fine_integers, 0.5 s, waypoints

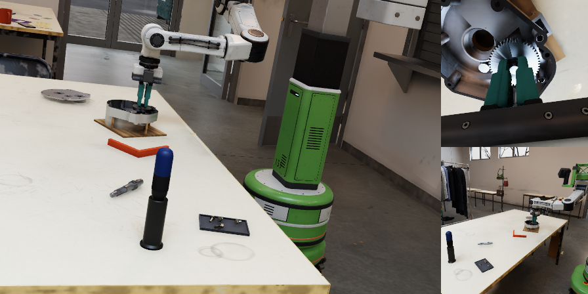R 682 299 97, 2 0 -100, -100 9 -2, 11. Base. Camera 1095 2283 553, -33 -91 -27, -94 29 17
68236,29895,9704,-21054,23126,-285,1142,0,0,0

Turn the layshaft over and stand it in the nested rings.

68215,29858,9784,-21087,23177,-264,0,2,-10,-1
